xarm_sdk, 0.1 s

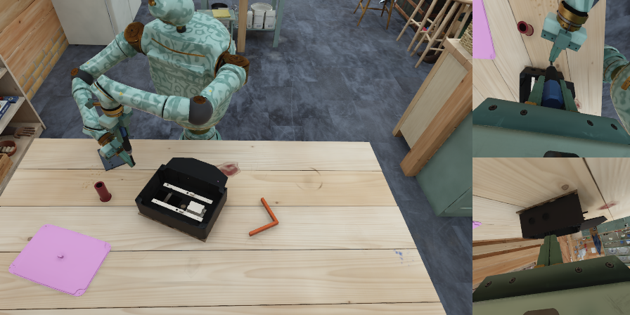R 476 -13 134, 7 85 -52, -100 8 0, 0. L 481 3 308, -2 -2 -100, -100 -4 2, 27. Base. Camera 966 694 1083, -59 -28 -76, -47 88 4
right.set_servo_cartesian([476.0, -13.0, 133.5, 179.7, 58.5, -95.0])
right.set_gripper_position(0)
left.set_servo_cartesian([480.8, 2.6, 308.1, 178.8, -0.8, -87.6])
left.set_gripper_position(208)
base.move(0.0, 0.0, 0.0)

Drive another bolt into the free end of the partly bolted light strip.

right.set_servo_cartesian([475.8, -13.5, 134.0, 180.0, 58.8, -94.9])
right.set_gripper_position(22)
left.set_servo_cartesian([480.2, 1.0, 307.8, 178.8, -1.1, -88.4])
left.set_gripper_position(3)
